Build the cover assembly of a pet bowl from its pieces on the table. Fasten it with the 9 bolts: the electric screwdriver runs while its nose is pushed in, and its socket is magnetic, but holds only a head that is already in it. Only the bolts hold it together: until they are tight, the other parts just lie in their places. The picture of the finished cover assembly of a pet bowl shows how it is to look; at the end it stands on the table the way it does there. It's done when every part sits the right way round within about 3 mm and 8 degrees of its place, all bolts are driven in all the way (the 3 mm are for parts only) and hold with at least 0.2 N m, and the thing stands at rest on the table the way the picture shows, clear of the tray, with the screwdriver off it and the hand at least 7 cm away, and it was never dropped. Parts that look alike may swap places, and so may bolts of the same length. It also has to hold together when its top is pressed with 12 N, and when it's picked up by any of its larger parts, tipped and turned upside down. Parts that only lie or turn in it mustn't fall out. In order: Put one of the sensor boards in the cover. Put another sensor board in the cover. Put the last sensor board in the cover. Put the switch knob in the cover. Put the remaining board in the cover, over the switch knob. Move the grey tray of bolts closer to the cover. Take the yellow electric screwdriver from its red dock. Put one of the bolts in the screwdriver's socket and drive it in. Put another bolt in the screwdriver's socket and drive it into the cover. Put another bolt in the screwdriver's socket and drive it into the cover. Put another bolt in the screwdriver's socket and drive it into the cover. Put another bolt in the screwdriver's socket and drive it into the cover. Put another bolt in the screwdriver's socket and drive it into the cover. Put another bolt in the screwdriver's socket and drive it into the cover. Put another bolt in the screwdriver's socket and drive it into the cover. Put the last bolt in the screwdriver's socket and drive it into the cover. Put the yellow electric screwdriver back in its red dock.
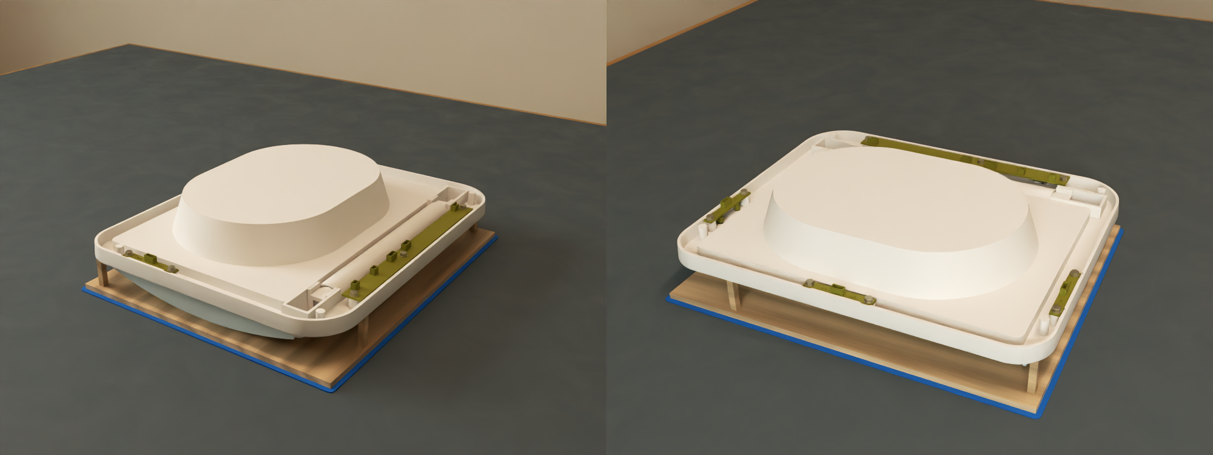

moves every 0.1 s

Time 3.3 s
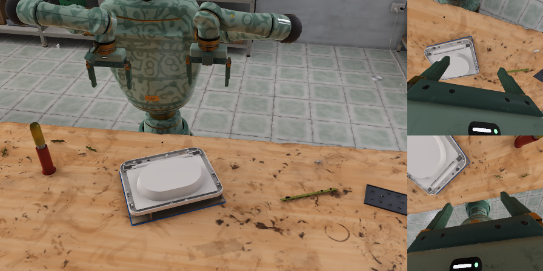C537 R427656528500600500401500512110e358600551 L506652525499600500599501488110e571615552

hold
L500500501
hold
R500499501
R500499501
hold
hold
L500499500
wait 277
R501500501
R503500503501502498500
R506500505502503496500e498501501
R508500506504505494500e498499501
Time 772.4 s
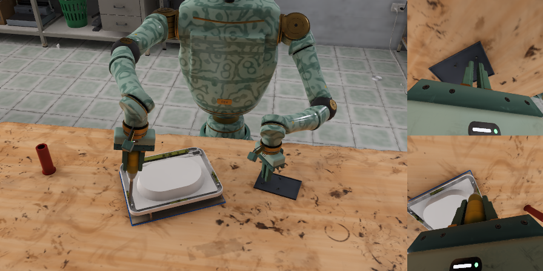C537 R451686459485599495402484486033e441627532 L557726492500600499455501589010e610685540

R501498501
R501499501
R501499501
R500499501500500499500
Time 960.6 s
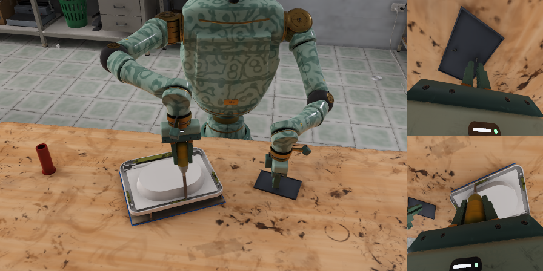C537 R488686467505599485401503486033e433629526 L564727485500600501490501401009e607680542

R501499499502500500500
R501499498503500501500
R502498497504500501500
R502498497504500501500
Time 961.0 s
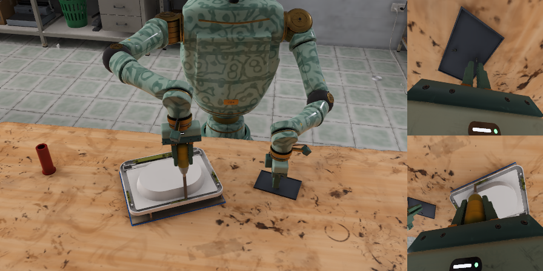C537 R488686465504599489401502486033e436629524 L564727485500600501490501401009e607680542

R502498497504500502500
R502499497504500501500
R502499496504500501500
R502498497504500501500
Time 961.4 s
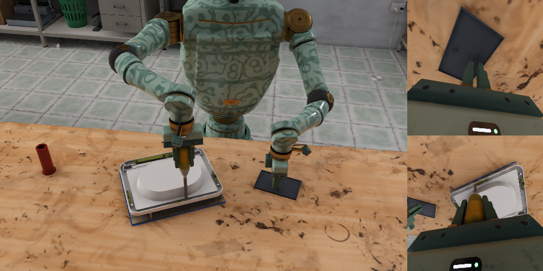C537 R489686464502600494401501486033e441629522 L564727485500600501490501401009e607680542

R502497497504500501500
R502498497504500501500
R501499498503500501500
R501499499
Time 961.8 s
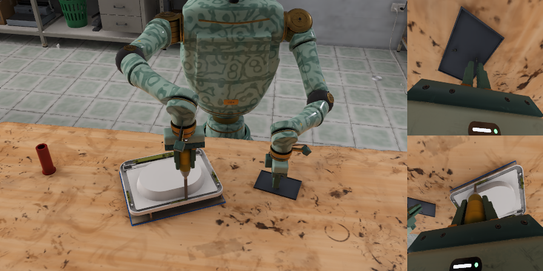C537 R489686462500600500401500486033e447628520 L564727485500600501490501401009e607680542

R500499500
hold
hold
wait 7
R500499501
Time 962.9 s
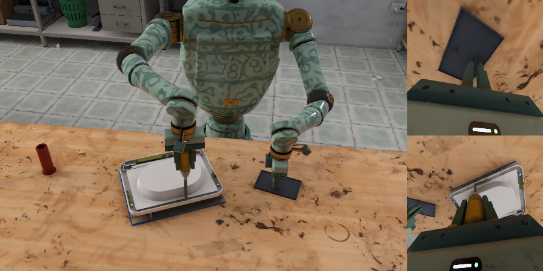C537 R489686461500600500401500486033e447629520 L564727485500600501490501401009e607680542

R501500501
R501501501
R500501501
R500502501
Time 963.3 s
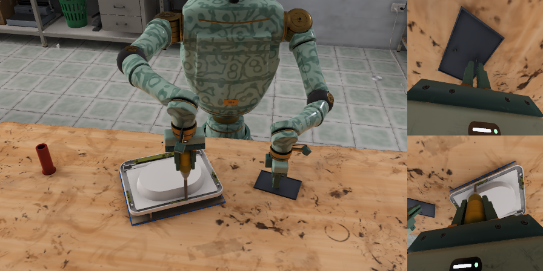C537 R490687461500600500401500486033e447629520 L564727485500600501490501401009e607680542

R500503501
R500505500
R500505500
R500504500
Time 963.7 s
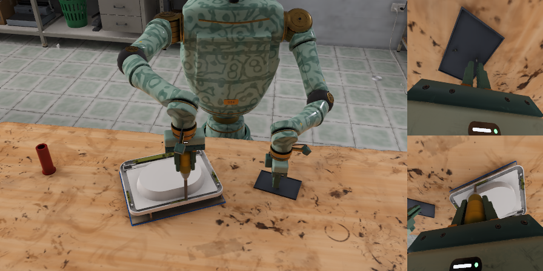C537 R489687461500600500401500487033e447629520 L564727485500600501490501401009e607680542

R500504500
R501504501
R501504501
R500504501
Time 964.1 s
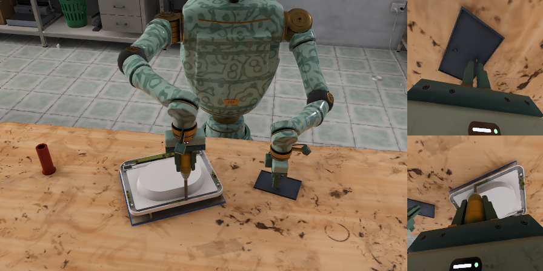C537 R490688461499600500401499487033e448629520 L564727485500600501490501401009e607680542

hold
R499505501
hold
R499504500
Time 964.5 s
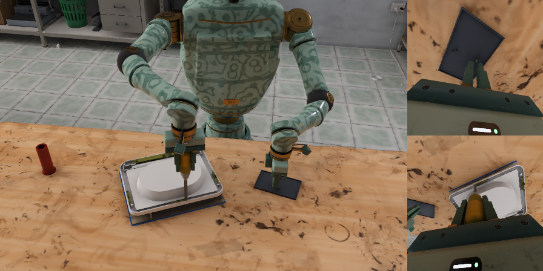C537 R489688462500600500401500486033e447630520 L564727485500600501490501401009e607680542

R500504499
hold
hold
R500504501
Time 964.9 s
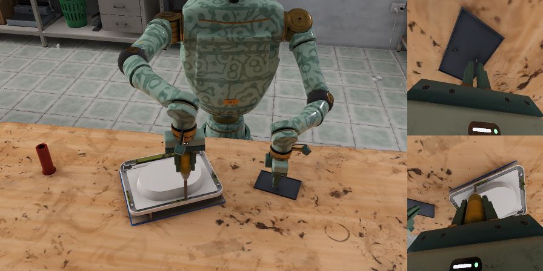C537 R489688461500600500401500486033e448630520 L564727485500600501490501401009e607680542

hold
R500504500
R500505500
hold
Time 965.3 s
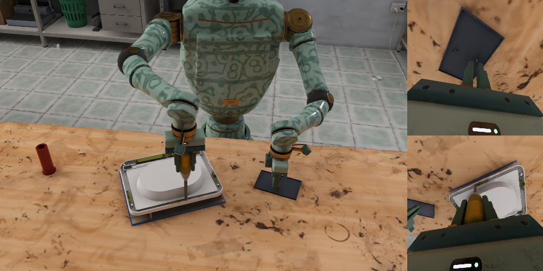C537 R490688461500600500401500486033e448630520 L564727485500600501490501401009e607680542

hold
hold
hold
hold
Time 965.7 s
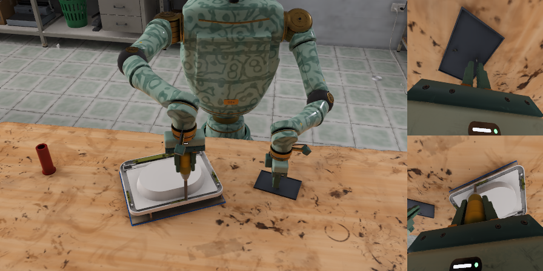C537 R490688461500600500401500486033e448630520 L564727485500600501490501401009e607680542

hold
hold
hold
hold
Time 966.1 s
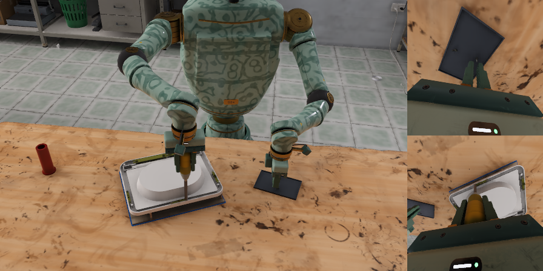C537 R490688461500600500401500486033e448630520 L564727485500600501490501401009e607680542

hold
R500503500
R500501500
R500499500
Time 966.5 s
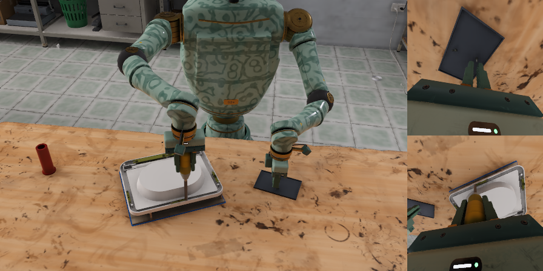C537 R489688461500600500401500486033e448630520 L564727485500600501490501401009e607680542

R500498500
hold
R500499500
hold
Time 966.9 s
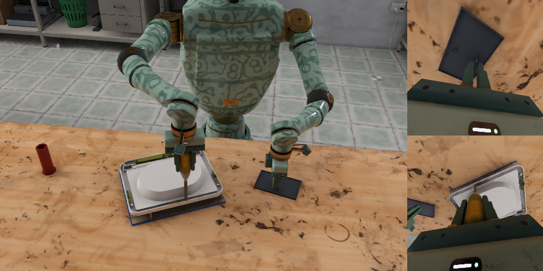C537 R489688461500600500401500486033e448630520 L564727485500600501490501401009e607680542

hold
hold
hold
hold
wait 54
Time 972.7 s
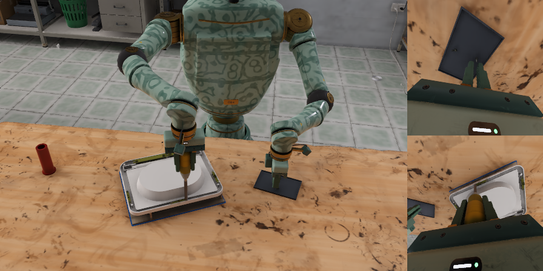C537 R489688461500600500401500486033e448630520 L564727485500600501490501401009e607680542

hold
hold
hold
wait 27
L500501501500501500500
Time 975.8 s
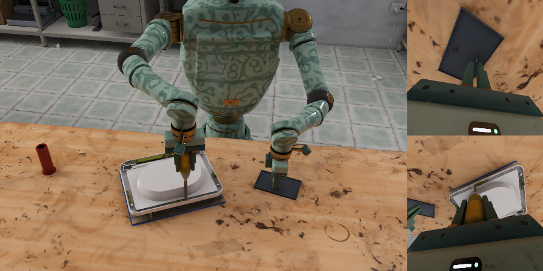C537 R489688461500600500401500486033e448630520 L564727485500600501490501401009e607680542

L500503501500503500500
L499505500500505500500
L499507500500506500500
L499508500500505500500
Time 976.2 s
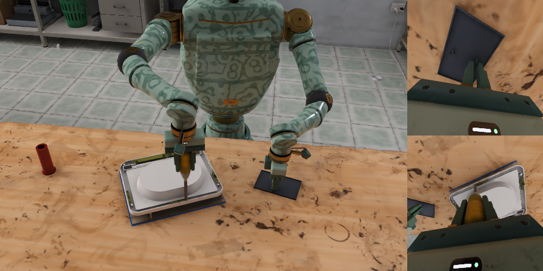C537 R489688461500600500401500486033e448630520 L563730485500600501482501402009e607680543

L500506500
L500503501
L501502501
L501501500
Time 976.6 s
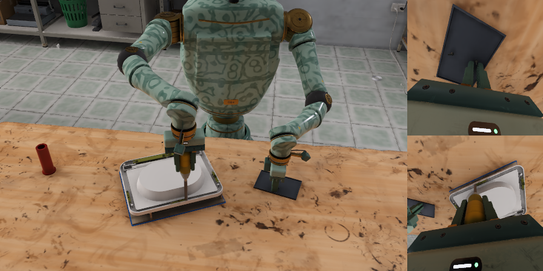C537 R489688461500600500401500486033e448630520 L563731485500600501481501402009e606681543

L500501500
hold
hold
L500501500500500500491
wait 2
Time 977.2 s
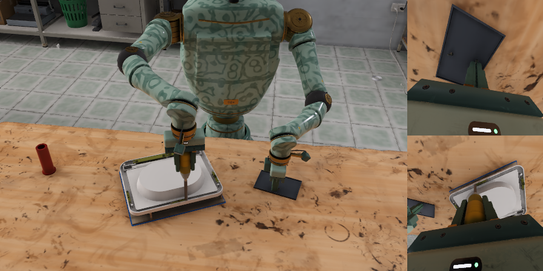C537 R489688461500600500401500486033e448630520 L563731485500600501481501402002e606681543

hold
hold
hold
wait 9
L500500501
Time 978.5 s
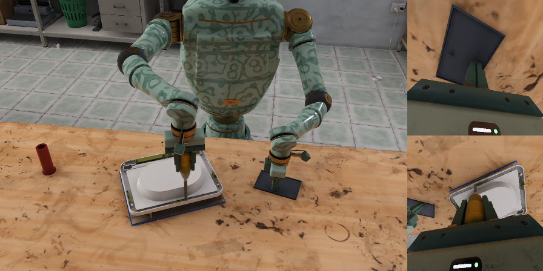C537 R489688461500600500401500486033e448630520 L564731485500600501481501402002e606681543

R500497500 L500497501
R500496501 L499493501500498501500
R500492501 L498488501500492502500
R500489501 L497487502501486503500
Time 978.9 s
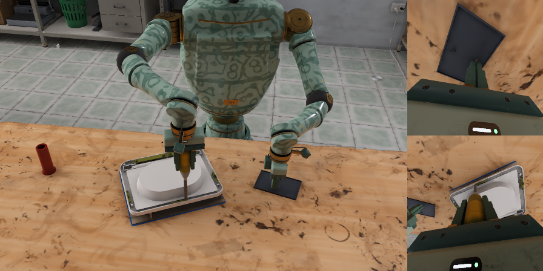C537 R489686461500600500401500487033e447629520 L563728485498600501490501401002e607680543

R501488502 L496490502503480505500
R503488504500500498500 L495493501504475506500
R507483509499500495500 L494495501504473506500
R512479516499500492500 L494495502505472506500
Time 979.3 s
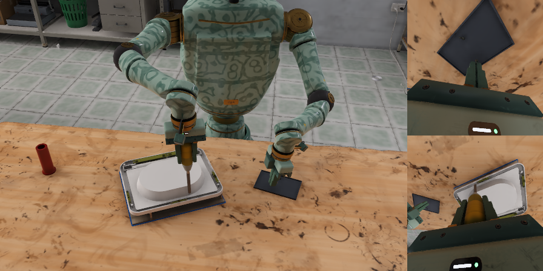C537 R491681463504600499401504486033e445626521 L561725485490599504522506403002e608680542

R520477525499500488500 L494496502506472506500
R526479531499500484500 L494497501506472506500
R529484535498500483500 L494497502507473506500
R531491537498500483500 L494497502507473506500
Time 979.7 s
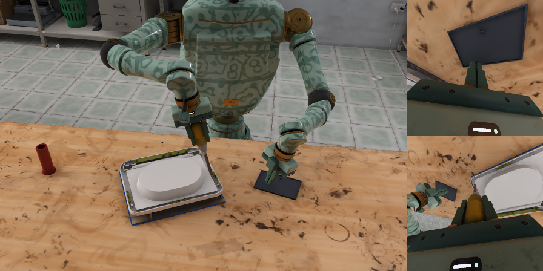C537 R503672477528596495405527486033e434625525 L558724486477597507563520425002e609680543

R533501535499499483500 L494498502508473505500e500504504
R533509530499499484500 L493498502509473505500
R530513523499500487500 L493498502510473505500
R524514516500500491500 L493498502510473505500
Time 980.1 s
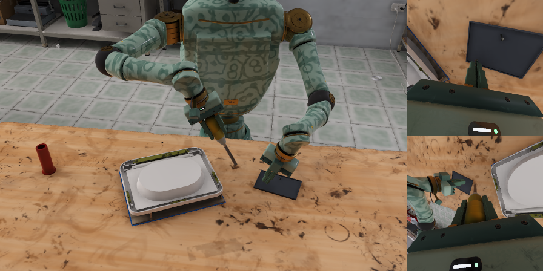C537 R516677489547588494412545485033e428633528 L555723486466594509585534461002e609681544

R517513508500500495500 L493498502511473505500
R511512503 L493498501511474505500
R506508501500500499500 L493498501512475505500
R502504501 L493499502513475505500
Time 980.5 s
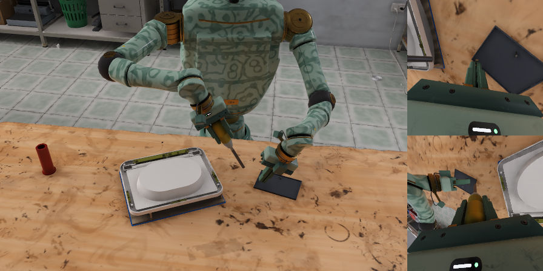C537 R521682490549587494414548485033e430637528 L552723486456589510590544503002e610682545

R500501501 L493499502513475504500
L492498502514475504500
L492497501514475505500e499505504
L493497501515475505500
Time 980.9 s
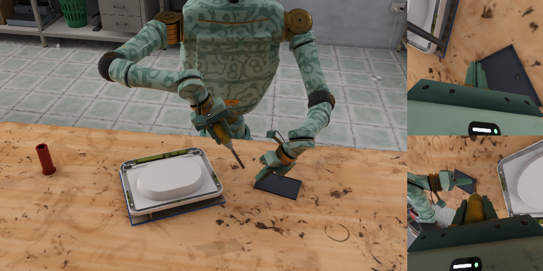C537 R521682490550587494414548485033e430638528 L549722487446584509577544546002e610683546

L492497502516476504500
L493498502516477504500
L493497502517477504500
L493496502517477504500
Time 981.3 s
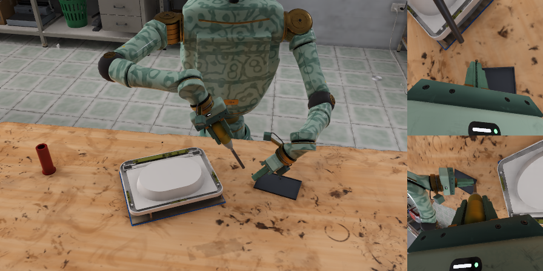C537 R521682490550587494414548485033e430638528 L546721487439579510555533576002e610684547

L493495501517478504500
L492494501518479505500
L492494501518480504500
L493493501516482503500
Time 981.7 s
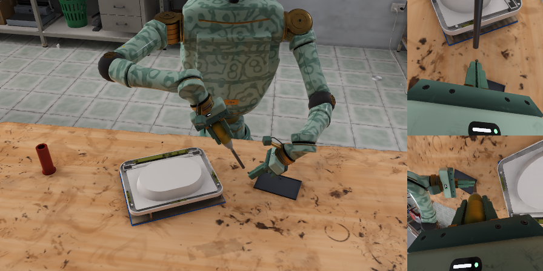C537 R521682490550587494414548485033e430637528 L542719487430571509522509597002e611684548

L494491502511487503500
L495491502506493502500
L496493501503497501500e497501500
L497495501
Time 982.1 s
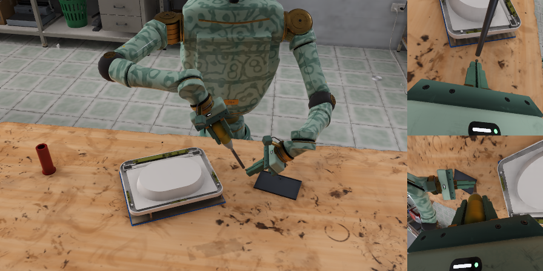C537 R521682490549587494414548485033e430637528 L540716488428569508511500599002e611685548

L498497501
L500498501
hold
hold
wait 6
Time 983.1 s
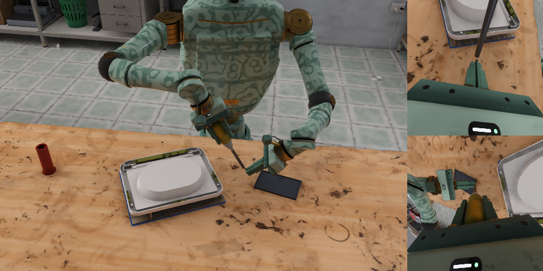C537 R521682490550587494414548485033e430637528 L540715488428569508512501599002e611685548

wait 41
R501499501
R502500501
R503501502
R502501502
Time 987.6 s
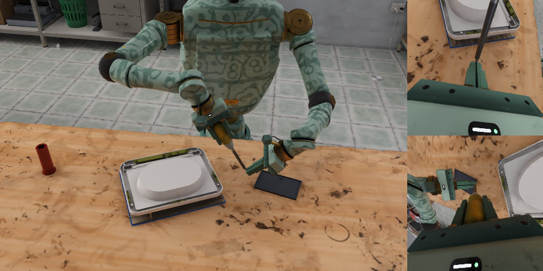C537 R521683490549587494414548485033e430638527 L540715488428569508512501599002e611685548

R501500501
R501500501
R501500501
R501500501
